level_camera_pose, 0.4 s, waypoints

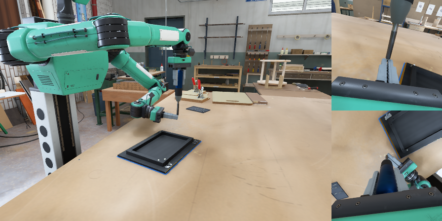R 65 134 959, -1 100 0, -78 -1 -63, 34. L 52 311 963, 97 13 -19, -20 0 -98, 2. Base. Camera 391, 0 28 96, 100 0 0
R516533490499600500422499437034 L513578491597513481480500402002 B500500500

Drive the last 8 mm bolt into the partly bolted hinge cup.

R516530490500600500422500437000 L513577491597512481481500402004
